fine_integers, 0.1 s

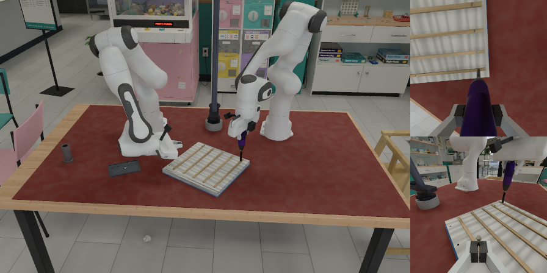R 376 -151 109, -41 90 -16, 91 42 0, 2. L 378 150 177, -3 -3 -100, -81 59 1, 35. Camera 1731 66 973, -86 -6 -51, -7 100 0
37565,-15136,10903,-9731,-15220,-8291,158,37820,14956,17730,14096,-27607,175,3540

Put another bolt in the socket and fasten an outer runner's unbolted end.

37565,-15135,10901,-9733,-15221,-8289,0,37713,14957,17931,14094,-27630,206,2553
